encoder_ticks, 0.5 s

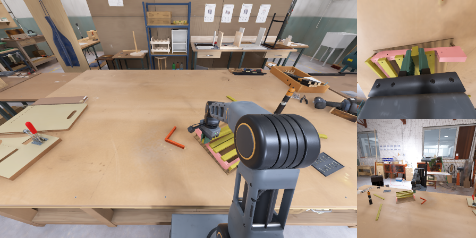R joints -2 16 107 5 60 58, 476 28 864, -4 7 -100, 86 51 0, 13. Torso joints 345. Base. Camera 25 167 1382, 76 1 -65, 1 -100 0
2028,2226,3263,2108,2728,2710,13,345,0,0,2048

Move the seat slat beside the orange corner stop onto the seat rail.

2006,2195,3264,2049,2730,2762,0,345,0,0,2048
